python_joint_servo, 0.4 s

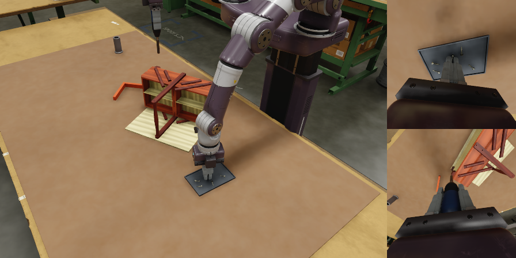R joints 22 13 22 115 0 30 0, 360 -308 348, -1 0 -100, 37 93 0, 34. L joints 1 77 32 49 0 22 63, 494 196 18, 0 0 -100, -89 45 0, 4. Torso joints 862. Base. Camera 944 729 802, -45 -62 -64, -80 59 0
right.servo_j([0.384, 0.230, 0.381, 2.006, 0.001, 0.526, -0.005])
right.gripper.move(0.034)
left.servo_j([0.017, 1.339, 0.557, 0.846, -0.007, 0.393, 1.094])
left.gripper.move(0.004)
torso.move(0.862)
base.move(0.000, 0.000, 0.000)

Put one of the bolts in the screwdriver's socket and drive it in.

right.servo_j([0.384, 0.228, 0.380, 2.007, 0.001, 0.528, -0.005])
right.gripper.move(0.000)
left.servo_j([0.012, 1.334, 0.564, 0.853, -0.008, 0.384, 1.099])
left.gripper.move(0.007)
